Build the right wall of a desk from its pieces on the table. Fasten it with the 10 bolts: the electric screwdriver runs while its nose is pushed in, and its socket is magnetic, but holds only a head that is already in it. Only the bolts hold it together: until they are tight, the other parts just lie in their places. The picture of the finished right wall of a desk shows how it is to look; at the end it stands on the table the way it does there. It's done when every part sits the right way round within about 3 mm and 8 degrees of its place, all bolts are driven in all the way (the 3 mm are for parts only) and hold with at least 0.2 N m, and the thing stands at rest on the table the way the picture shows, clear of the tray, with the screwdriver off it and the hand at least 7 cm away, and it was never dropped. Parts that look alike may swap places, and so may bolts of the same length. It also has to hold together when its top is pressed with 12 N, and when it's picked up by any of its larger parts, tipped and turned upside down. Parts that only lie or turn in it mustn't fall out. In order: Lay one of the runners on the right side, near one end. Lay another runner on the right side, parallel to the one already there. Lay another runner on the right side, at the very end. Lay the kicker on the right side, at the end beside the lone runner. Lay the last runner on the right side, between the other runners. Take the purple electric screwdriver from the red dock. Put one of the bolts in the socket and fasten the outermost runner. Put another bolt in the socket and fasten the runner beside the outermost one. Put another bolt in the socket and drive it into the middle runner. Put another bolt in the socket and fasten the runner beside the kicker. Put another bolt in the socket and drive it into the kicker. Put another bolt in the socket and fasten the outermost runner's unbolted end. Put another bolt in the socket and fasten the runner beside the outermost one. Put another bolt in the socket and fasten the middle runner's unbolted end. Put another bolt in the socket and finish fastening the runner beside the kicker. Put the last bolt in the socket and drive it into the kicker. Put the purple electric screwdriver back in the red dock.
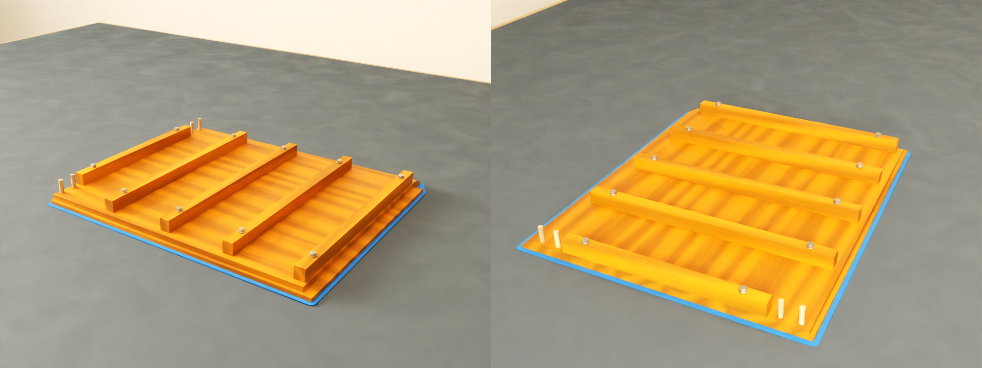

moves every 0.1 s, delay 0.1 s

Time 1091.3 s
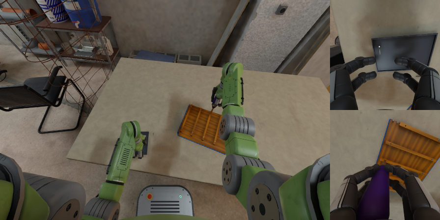C556 R579671382499600499495499400009t520481645i518506645m482506645r482480645e562610306 L463701319501600500512500599036t519526630i518474630m482474631r482526631e449635242 E500556

R500487499r501526489
R500485500i501475485r501526488
Ri501475485m501476485r501526488
R499496497i501475485m501476485r501526488
Ri501475485m501476485r501526488
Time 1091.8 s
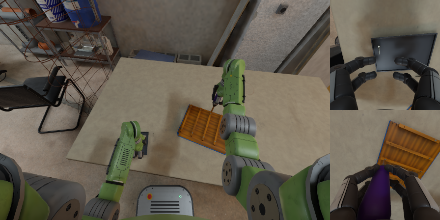C556 R579667381499600499495499400009t520482645i518506645m482506645r482480645e562609305 L463700319501600500512500599036t519526630i518474630m482474631r482526631e448635241 E500556

Ri501475485m501476485r501526488
Ri501475485m501476485r501526488
Ri501475485m501476485r501526488
Ri501475485m501476485r501526488
Ri501475485m501476485r501526488
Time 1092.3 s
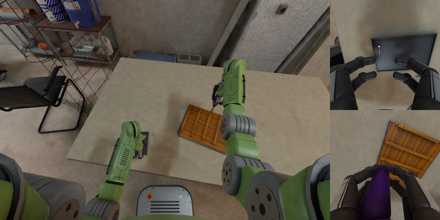C556 R579667381499600499495499400009t520482645i518506645m482506645r482480645e562609305 L463701319501600500512500599036t519526630i518474630m482474631r482526631e448635242 E500556

Ri501475485m501476485r501526488
Ri501475485m501476485r501526488
Ri501475485m501476485r501526488
Ri501475485m501476485r501526488
Ri501475485m501476485r501526488
Ri501475485m501476485r501526488
Ri501475485m501476485r501526488
Ri501475485m501476485r501526488
Ri501475485m501476485r502526488
Ri502475485m502476485r502526488
Ri502475485m502476485r502526488
Ri502475485m502476485r502526488
Ri502475485m502476485r502526488
Ri502475485m502476485r502526488
Ri502475485m502476485r502526488
Ri502475485m502476485r502526488
Ri502475485m502476485r502526488
Ri502475485m502476485r502526488
Ri502475485m502476485r502526488
Ri502475485m502476486r502526489
Ri502475485m502476486r502526489
Ri502475485m502476486r502526489
Ri502475485m502476486r502526489
Ri502475485m502476486r502526489
Ri502475485m502476486r502526489
Ri502475485m502476486r502526489
Ri502475485m502476486r502526489
Ri502475485m502476486r502526489
Ri502475485m502476486r502526489
Ri502475485m502476486r503526489
Ri502475485m502476486r503526489
Ri502475485m503476486r503526489
Ri503475485m503476486r503526489
Ri503475485m503476486r503526489
Ri503475485m503476486r503526489
Ri503475485m503476486r503526489
Ri503475485m503476486r503526489
Rt498515494i503475485m503476486r503526489
Ri503475485m503476486r503526489
Ri503475485m503476486r503526489
Ri503475485m503476486r503526489
Ri503475484m503476485r503526488
Ri503475484m503476485r503526488
Ri503475485m503476486r503526489
Ri503475485m503476486r503526489
Ri503475485m503476486r503526489
Ri503475484m503476485r503526488
Ri503475484m503476485r503526488
Ri503475485m503476486r503526489
Ri503475485m503476486r503526489
Rt497515493i503475484m503476485r503526488
Ri503475484m503476485r504526488
Ri503475484m503476485r504526488
Ri503475485m503476486r504526489
Ri503475485m503476486r504526489
Ri503475485m503476486r504526489
Ri503475485m504476486r504526489
Ri503475485m504476486r504526489
Ri503475485m504476486r504526489
Ri503475484m504476485r504526488
Ri504475484m504476485r504526488
Ri504475485m504476486r504526489
Ri504475485m504476486r504526489
Ri504475485m504476486r504526489
Ri504475484m504476485r504526488
Ri504475484m504476485r504526488
Ri504475484m504476485r504526488
Ri504475485m504476486r504526489
Ri504475485m504476486r504526489
Ri504475484m504476485r504526488
Ri504475484m504476485r504526488
Ri504475484m504476485r504526488
Ri504475484m504476485r504526488
Ri504475484m504476485r504526488
Ri504475484m504476485r504526488
Ri504475484m504476485r504526488
Rt498515494i504475484m504476485r504526488
Ri504475484m504476485r504526488
Ri504475484m504476485r504526488
Ri504475484m504476485r504526488
Ri504475484m504476485r504526488
Ri504475484m504476485r504526488
Ri504475484m504476485r504526488
Ri504475484m504476485r504526488
Ri504475484m504476485r504526488
Ri504475484m504476485r504526488
Ri504475484m504476485r504526488
Ri504475484m504476485r504526488
Ri504475484m504476485r504526488
Ri504475484m504476485r504526488
Ri504475484m504476485r504526488
Ri504475484m504476485r504526488
Ri504475484m504476485r504526488
Ri504475484m504476485r504526488
Ri504475484m504476485r504526488
Ri504475484m504476485r504526488
Ri504475484m504476485r504526488
Ri504474484m504476485r504526488
Ri504474484m504476485r504526488
Ri504474484m504476485r504526488
Ri504475484m504476485r504526488
Ri504474484m504476485r504526488 L499500499
Ri504474484m504476485r504526488 L499501499
Ri504474484m504476485r504526488 L498503499
Ri504474484m504476485r505526488 L497503499
